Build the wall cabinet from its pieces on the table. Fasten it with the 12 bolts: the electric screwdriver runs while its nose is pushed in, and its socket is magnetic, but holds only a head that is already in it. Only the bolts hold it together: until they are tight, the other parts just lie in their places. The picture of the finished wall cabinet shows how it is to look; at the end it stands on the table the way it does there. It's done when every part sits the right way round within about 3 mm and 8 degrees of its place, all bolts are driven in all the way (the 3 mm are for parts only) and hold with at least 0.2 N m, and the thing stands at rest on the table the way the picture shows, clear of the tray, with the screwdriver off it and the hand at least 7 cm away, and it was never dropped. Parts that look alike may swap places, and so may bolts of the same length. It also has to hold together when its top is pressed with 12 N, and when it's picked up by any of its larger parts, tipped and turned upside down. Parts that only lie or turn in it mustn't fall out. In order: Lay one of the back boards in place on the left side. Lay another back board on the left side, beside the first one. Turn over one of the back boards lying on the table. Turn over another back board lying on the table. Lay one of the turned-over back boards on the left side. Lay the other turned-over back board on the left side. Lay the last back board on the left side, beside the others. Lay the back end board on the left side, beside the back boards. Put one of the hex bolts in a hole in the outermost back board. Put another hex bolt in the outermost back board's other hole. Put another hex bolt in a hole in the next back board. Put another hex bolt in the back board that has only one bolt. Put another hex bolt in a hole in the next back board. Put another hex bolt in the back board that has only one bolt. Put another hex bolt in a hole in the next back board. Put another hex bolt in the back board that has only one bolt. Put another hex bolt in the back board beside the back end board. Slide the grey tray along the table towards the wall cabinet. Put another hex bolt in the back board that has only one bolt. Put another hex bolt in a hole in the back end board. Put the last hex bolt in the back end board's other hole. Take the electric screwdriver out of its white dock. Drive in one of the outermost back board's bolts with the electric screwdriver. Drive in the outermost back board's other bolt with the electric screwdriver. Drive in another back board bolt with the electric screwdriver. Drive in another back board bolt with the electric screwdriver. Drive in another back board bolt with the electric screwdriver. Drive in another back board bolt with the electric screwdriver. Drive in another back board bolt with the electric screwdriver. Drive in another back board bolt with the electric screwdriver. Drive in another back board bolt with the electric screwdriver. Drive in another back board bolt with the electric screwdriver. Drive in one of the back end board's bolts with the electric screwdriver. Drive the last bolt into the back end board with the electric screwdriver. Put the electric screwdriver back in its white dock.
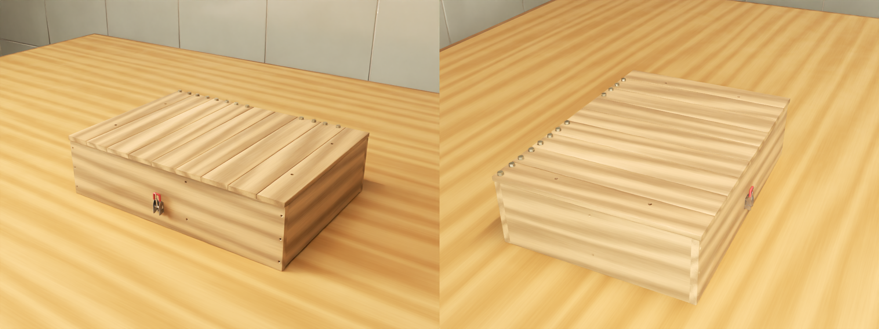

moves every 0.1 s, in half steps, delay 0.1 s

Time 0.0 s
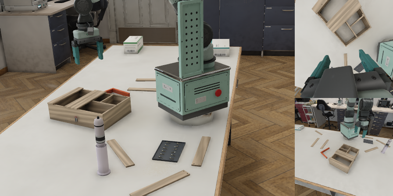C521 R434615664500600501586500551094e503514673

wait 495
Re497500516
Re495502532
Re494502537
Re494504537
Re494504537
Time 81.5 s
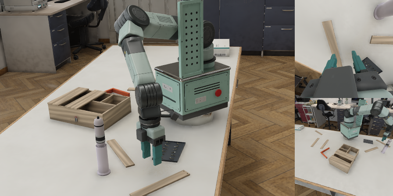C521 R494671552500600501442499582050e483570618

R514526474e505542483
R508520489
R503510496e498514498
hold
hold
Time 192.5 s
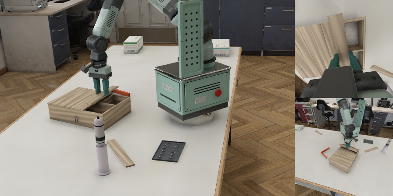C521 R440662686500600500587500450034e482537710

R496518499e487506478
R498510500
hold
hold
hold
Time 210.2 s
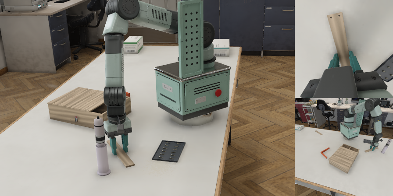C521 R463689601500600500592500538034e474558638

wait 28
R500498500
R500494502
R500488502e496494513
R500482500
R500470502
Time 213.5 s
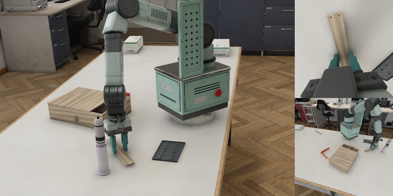C521 R463687601500600500592500538034e473557639

R500452502
R497440508500494500500
R499436520500484500500
R496442536500472498500
R491454555500456498500
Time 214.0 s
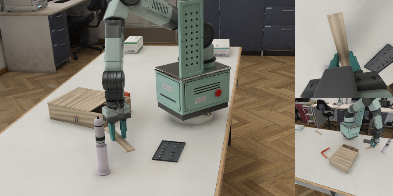C521 R462675603499600500590500543034e475548646

R484470570500444500500
R482480582500436500500
R481486588500432500500e485490591
R483486590500430500500
R483484592500428500500
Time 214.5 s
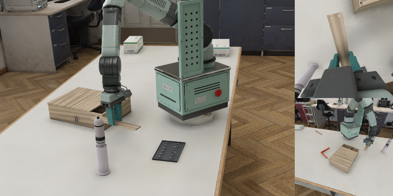C521 R458666624500600500552500586034e474541666

R480482594502426498500
R478480594502426498500
R478482596500426500500e513498604
R479484592500428500500
R482484584500430500500
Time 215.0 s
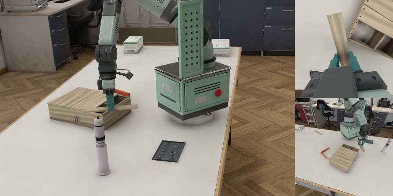C521 R453662649500600500487500599034e475539693

R481484588500428500500
R481486590500430500500
R483492588500434500500e531514584
R487496581500438500500
R489506565502446500500
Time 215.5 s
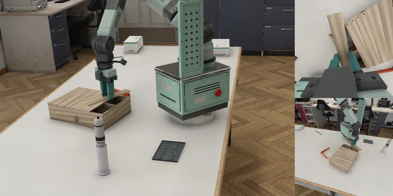C521 R449658672500600500431500572034e482541716

R492522547502460500500
R495532530500476500500
R498534514500488500500
R498526502
R498516498
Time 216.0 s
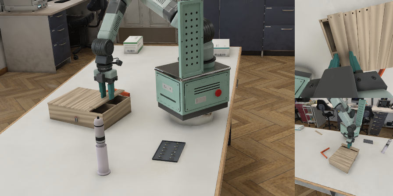C521 R447664682500600500414500552034e483547725

R500508498
hold
R500500500
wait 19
R500502500
R500504500
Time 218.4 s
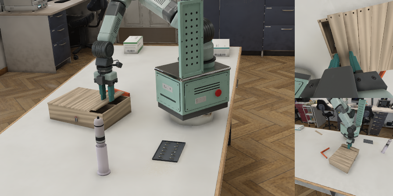C521 R447666681500600500414500552034e482548724

R500506498498500502500
R500508498
R498508498e497510506
R498506500
R498506500
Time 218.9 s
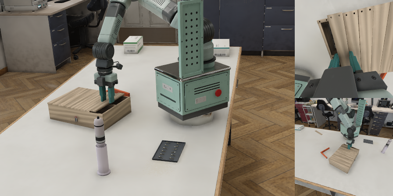C521 R447668681499600499414500552034e481549725

R500506500
hold
R500502500
R500502500
R500500500
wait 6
R500500500500500500515
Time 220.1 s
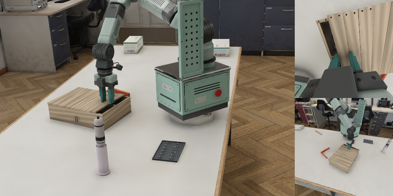C521 R447669681499600499414500552034e481550725

R500500500500500500507
R500498500
hold
hold
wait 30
R500496500
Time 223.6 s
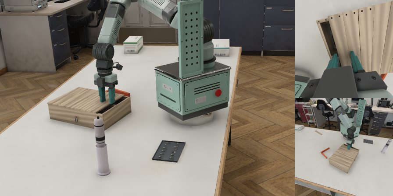C521 R447669681499600499414500552041e481550725

R500490500
R500482502
R503474509
R507468517500500500509
R513470535
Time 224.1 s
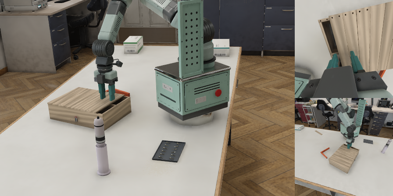C521 R447664682499600499414500552041e483547726

R518478552500502500500
R526490577
R533502597500504500500
R542508604e564498555
R544510601500504500500
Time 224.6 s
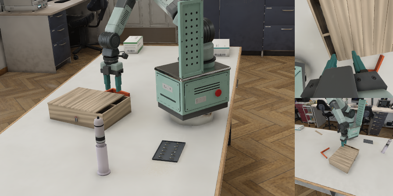C521 R453661698499600499415500553050e495542734

R547510597
R549510595500504500500
R554508592
R558508593502504498500e571500536
R558510591502504498500
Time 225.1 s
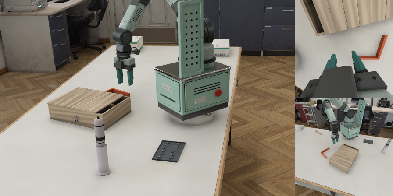C521 R467663726499600499417500556050e513541746

R558514589500504500500
R563514587500504500500
R567512588
R571508589500504500500e578508521
R571506585500504500500
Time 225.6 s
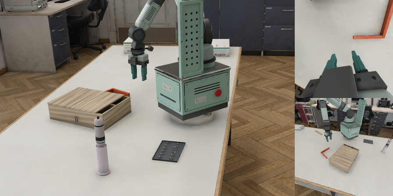C521 R482666748500600500419500558050e532543754

R575508585502504500500
R578512582502504500500e575516512
R576512577500504500500
R575510571500504500500
R579508572
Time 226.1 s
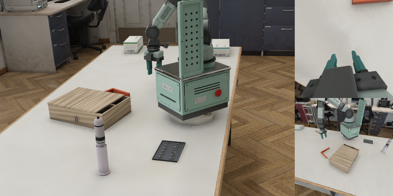C521 R502669769499600499421500561050e552547758

R580508570500504498500e567520501
R584508571
R586508569502504500500
R587510563502504500500
R592512560500504500500e562530494
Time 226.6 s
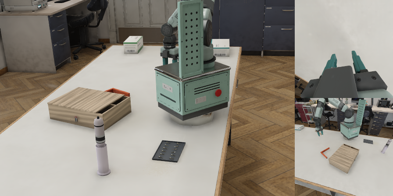C521 R526671790500600500423500564050e570552758

R596514558500504500500
R598514557
R597512550502504498500
R598510545e553532486
R601508541500504500500
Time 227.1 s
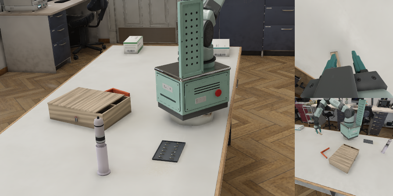C521 R552675804500600500426500567050e585560755

R599508539500504500500
R589508535
R572506530500502500500
R553504521
R534504514502502498500
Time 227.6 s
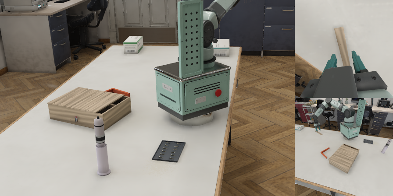C521 R575676813500600500427500569050e597569752

hold
hold
R500500500500500500500
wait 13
R500500500500500500491
R502508502
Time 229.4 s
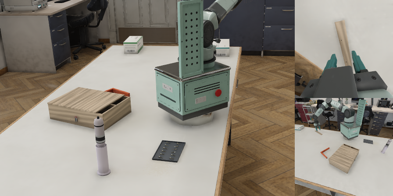C521 R578677814500600500428500569050e598570752

R501518504
R502528511
R502538514500498500500
R502540512
R501534506
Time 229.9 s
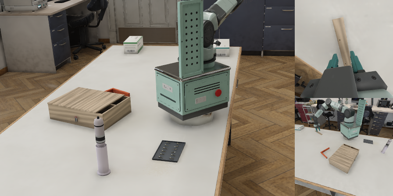C521 R578683816500600500427500569041e597575754

R502524502
R500514502
R500506502
hold
hold
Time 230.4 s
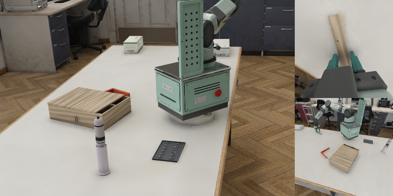C521 R578688817500600500427500568041e596580755

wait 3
R500502500
Re504508499
R500502500
hold
hold
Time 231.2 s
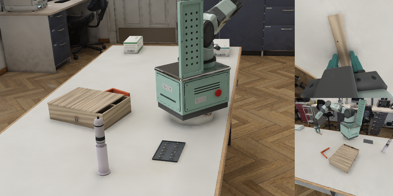C521 R578689817500600500427500568041e597581755

hold
hold
R500500500500500500483
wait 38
R500498500
R500496500
R500490500
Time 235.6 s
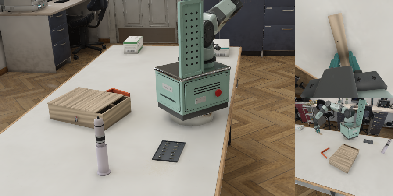C521 R578689817500600500427500568031e597580755

R500482500
R498474500
R494468501500504500500
R480462499500510500500
R459462491500518500500
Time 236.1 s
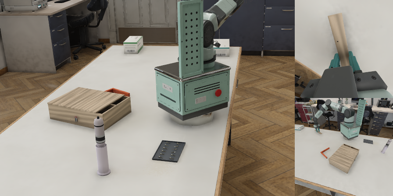C521 R578684817500600500427500569031e597576754

R436464485500526500500
R414474478498534500500
R401482472498542500500e449460514
R396488467500544500500
R399492463500544500500
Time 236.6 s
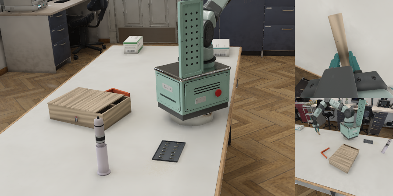C521 R559675813501600500449500586031e587565756

R399494459500544502500
R402494457500544502500
R408496456500544500500
R410494453500544500500e428472504
R409490447500544500500
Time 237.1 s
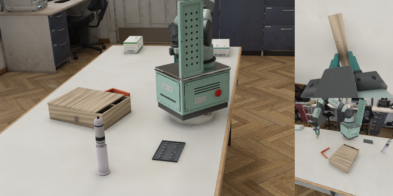C521 R536674803500600501482499598031e569555759

R408486440498544500500
R411486439498544500500
R419486438500544502500
R422486434500546502500
R421486428500546500500
